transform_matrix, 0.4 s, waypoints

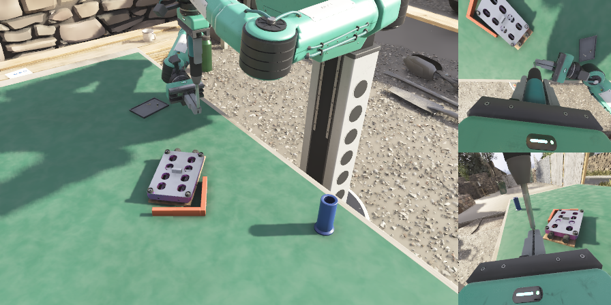R 416 -79 867, 17 97 -17, 99 -17 0, 2. L 420 -67 1041, -1 1 -100, -16 -99 0, 34. Base. Camera 975 887 1527, -46 -66 -59, -82 57 0
right matrix: 0.027 0.985 0.170 0.416 0.164 -0.172 0.971 -0.079 0.986 0.002 -0.166 0.867; gripper: 0.002
left matrix: 0.986 -0.164 -0.007 0.420 -0.164 -0.986 0.005 -0.067 -0.007 -0.004 -1.000 1.041; gripper: 0.034
base: 0.000 0.000 0.000

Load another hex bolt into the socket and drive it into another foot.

right matrix: 0.027 0.985 0.170 0.415 0.162 -0.172 0.972 -0.076 0.986 0.002 -0.164 0.868; gripper: 0.000
left matrix: 0.986 -0.164 -0.008 0.420 -0.164 -0.986 0.005 -0.067 -0.008 -0.003 -1.000 1.041; gripper: 0.024
